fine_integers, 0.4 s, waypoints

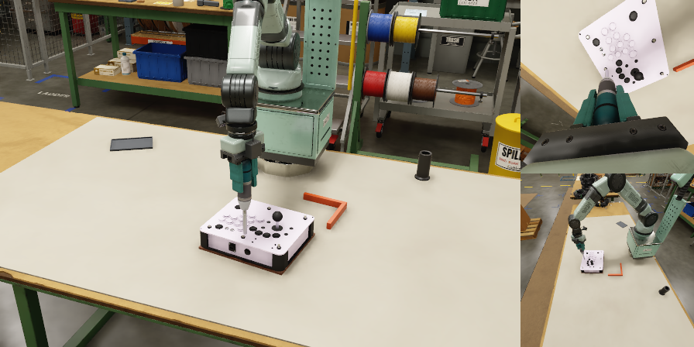R 545 70 207, 2 5 -100, -90 43 0, 33. Camera 1645 509 829, -84 -31 -45, -34 94 0
54540,7002,20726,-16578,26200,448,3299

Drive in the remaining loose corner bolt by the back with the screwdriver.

55237,12022,21976,-16506,26256,405,0
